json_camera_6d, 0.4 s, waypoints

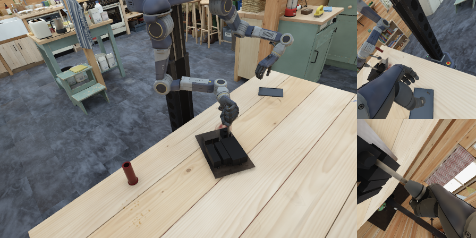R 197 17 941, -54 64 -55, 83 32 -45, 0, tips 35 64 103, 20 37 69, 5 36 68, -9 33 62, -23 37 54. L 542 -282 1374, 11 78 62, 97 -23 12, 49, tips 15 -15 125, 21 -79 126, 4 -79 125, -13 -79 122, -27 -81 109. Base. Camera 1562, -12 -77 -62
{"right": {"position": [0.197, 0.017, 0.941], "rotation": [0.111, 0.701, 0.705, 0.834, 0.320, -0.450], "gripper": 0.000, "thumb": [0.035, 0.064, 0.103], "index": [0.020, 0.037, 0.069], "middle": [0.005, 0.036, 0.068], "ring": [-0.009, 0.033, 0.062], "little": [-0.023, 0.037, 0.054]}, "left": {"position": [0.542, -0.282, 1.374], "rotation": [-0.235, -0.586, 0.776, 0.965, -0.234, 0.115], "gripper": 0.049, "thumb": [0.015, -0.015, 0.125], "index": [0.021, -0.079, 0.126], "middle": [0.004, -0.079, 0.125], "ring": [-0.013, -0.079, 0.122], "little": [-0.027, -0.081, 0.109]}, "base": [0.000, 0.000, 0.000]}

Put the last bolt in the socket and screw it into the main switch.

{"right": {"position": [0.196, 0.010, 0.935], "rotation": [0.112, 0.692, 0.713, 0.834, 0.325, -0.445], "gripper": 0.000, "thumb": [0.034, 0.066, 0.102], "index": [0.021, 0.045, 0.058], "middle": [0.005, 0.044, 0.060], "ring": [-0.010, 0.041, 0.053], "little": [-0.021, 0.038, 0.054]}, "left": {"position": [0.542, -0.282, 1.374], "rotation": [-0.235, -0.586, 0.776, 0.965, -0.234, 0.116], "gripper": 0.049, "thumb": [0.015, -0.015, 0.125], "index": [0.021, -0.079, 0.126], "middle": [0.004, -0.079, 0.125], "ring": [-0.013, -0.078, 0.122], "little": [-0.027, -0.081, 0.109]}, "base": [0.000, 0.000, 0.000]}
